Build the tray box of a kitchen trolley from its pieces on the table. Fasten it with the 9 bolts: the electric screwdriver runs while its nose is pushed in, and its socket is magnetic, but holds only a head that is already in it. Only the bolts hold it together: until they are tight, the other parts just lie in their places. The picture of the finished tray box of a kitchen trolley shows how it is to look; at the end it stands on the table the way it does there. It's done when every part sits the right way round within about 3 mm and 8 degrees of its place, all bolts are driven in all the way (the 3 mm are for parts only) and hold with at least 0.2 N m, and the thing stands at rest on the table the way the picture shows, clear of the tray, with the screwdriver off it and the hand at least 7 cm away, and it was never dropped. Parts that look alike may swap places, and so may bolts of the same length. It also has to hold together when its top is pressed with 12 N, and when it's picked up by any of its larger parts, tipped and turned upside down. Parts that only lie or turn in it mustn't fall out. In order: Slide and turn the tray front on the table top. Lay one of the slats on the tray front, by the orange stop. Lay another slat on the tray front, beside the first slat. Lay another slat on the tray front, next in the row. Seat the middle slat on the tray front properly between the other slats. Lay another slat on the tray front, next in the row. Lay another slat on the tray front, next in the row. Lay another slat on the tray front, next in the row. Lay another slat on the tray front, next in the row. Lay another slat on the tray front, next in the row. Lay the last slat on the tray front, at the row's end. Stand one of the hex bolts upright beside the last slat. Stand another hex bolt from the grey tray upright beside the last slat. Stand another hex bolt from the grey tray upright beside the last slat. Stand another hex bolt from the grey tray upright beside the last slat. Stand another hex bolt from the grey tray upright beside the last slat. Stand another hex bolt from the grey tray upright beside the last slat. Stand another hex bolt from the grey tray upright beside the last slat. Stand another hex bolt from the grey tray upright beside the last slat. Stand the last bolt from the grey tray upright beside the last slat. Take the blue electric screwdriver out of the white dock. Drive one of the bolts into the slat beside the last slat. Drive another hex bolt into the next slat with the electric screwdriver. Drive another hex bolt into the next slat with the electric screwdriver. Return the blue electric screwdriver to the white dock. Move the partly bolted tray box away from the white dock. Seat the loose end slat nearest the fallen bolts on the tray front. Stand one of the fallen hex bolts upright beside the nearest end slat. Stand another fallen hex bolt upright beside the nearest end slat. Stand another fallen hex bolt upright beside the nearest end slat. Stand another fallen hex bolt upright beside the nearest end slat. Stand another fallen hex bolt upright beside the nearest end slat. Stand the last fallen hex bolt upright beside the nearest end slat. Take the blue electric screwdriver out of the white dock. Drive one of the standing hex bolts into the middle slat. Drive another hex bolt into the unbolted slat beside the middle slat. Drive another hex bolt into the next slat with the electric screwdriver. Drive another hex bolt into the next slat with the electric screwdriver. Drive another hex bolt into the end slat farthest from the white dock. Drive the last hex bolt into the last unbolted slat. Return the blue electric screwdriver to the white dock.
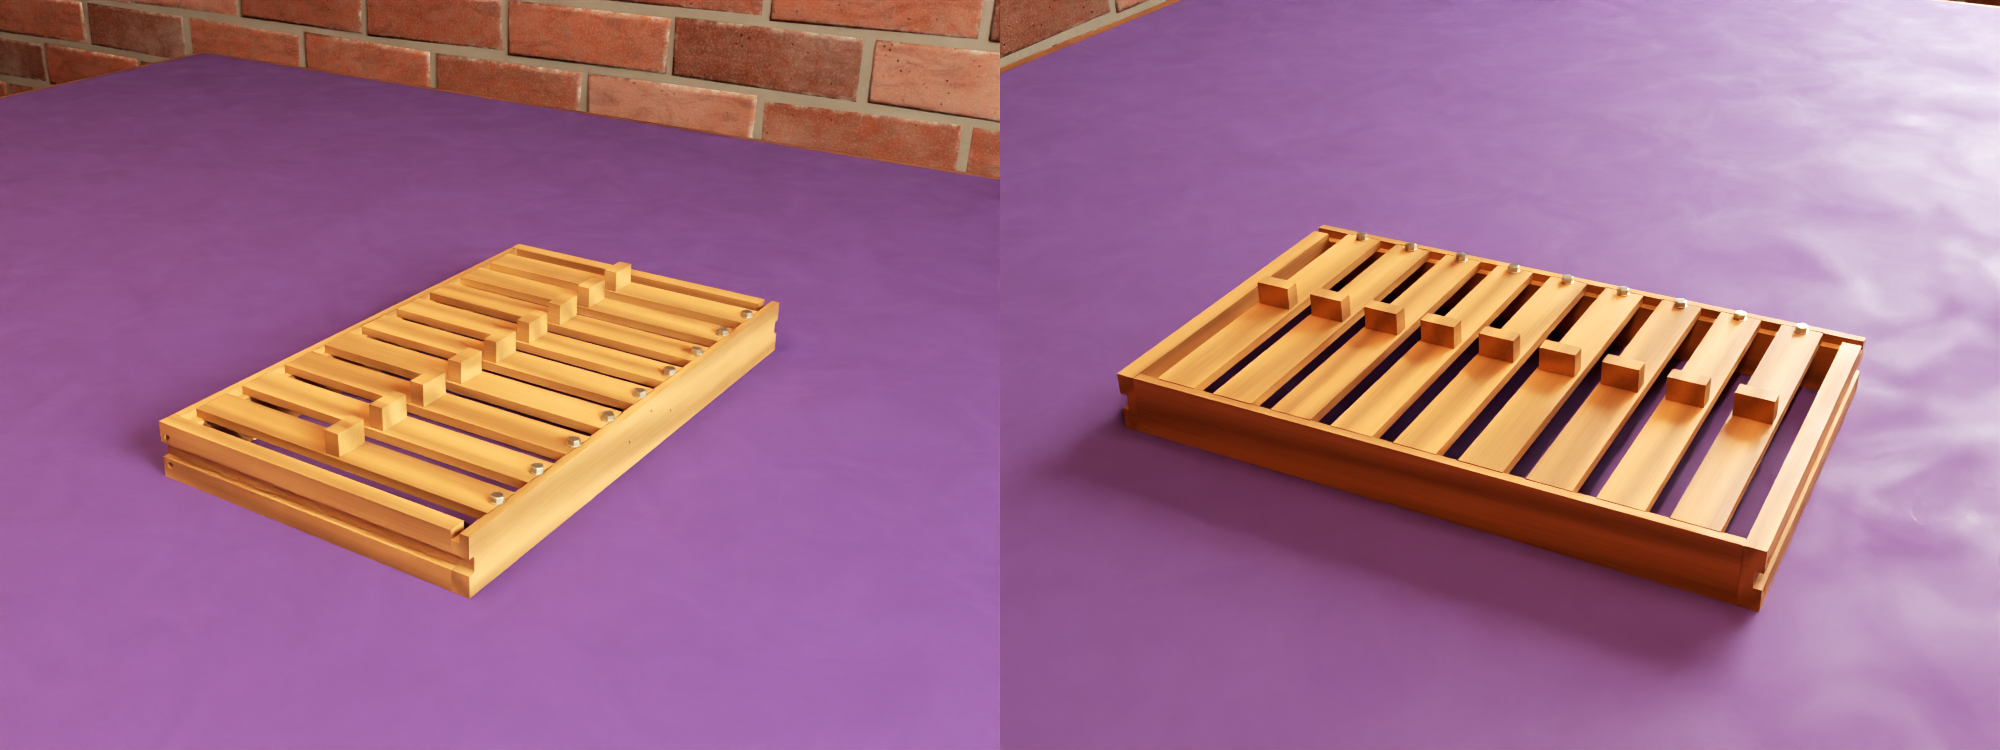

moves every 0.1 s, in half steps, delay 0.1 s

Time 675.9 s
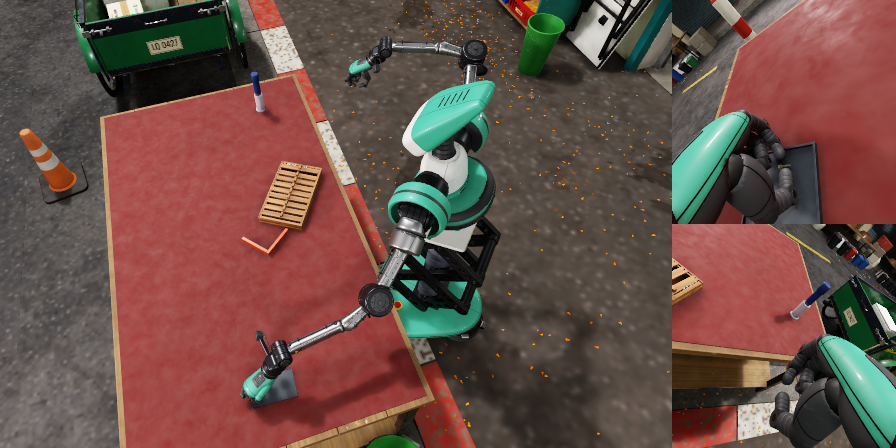C555 R519830648500600500402500521002t518534606i518559608m506543574r490540566l479539559e626783633 L432895356497600498579504562003t518466606i518439608m506457574r490459566l479461560e528838409

hold
Li499500500
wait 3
Li500500501
Lt500495500i501505501
hold
L502500499i501505500
Li500506499
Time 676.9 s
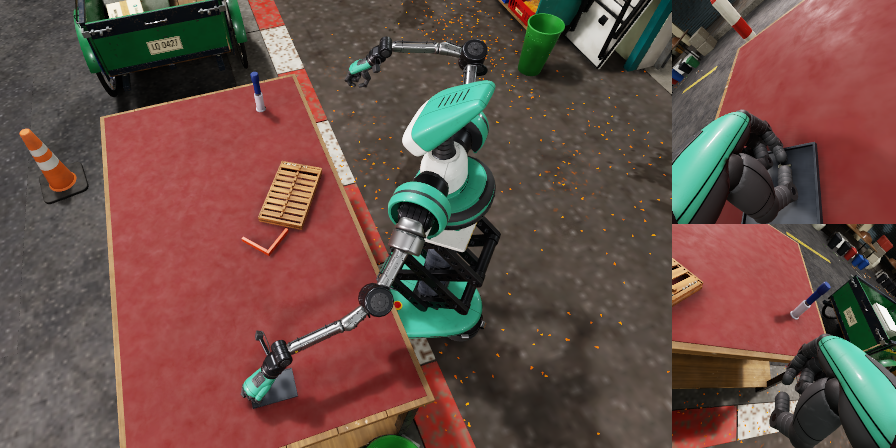C555 R519830648500600500402500521002t518534606i518559608m506543574r490540566l479539559e626783633 L432895356497600498579504562000t518463606i519444608m506457574r490459566l479461560e528838409

hold
Lt500499500
L500500500t500497500
L500502500t500496500
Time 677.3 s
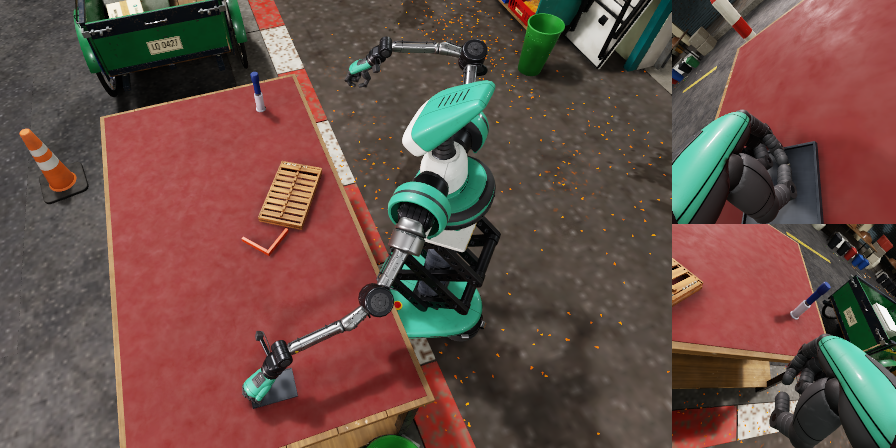C555 R519830648500600500402500521002t518534606i518559608m506543574r490540566l479539559e626783633 L432895356497600498579504562000t518462607i519448608m506457574r490459566l479461560e528838409

Lt500500499
L500504500m500500499r500500499l500500499
Lm500500498r500500498l500499498
Lt500499499i500502499
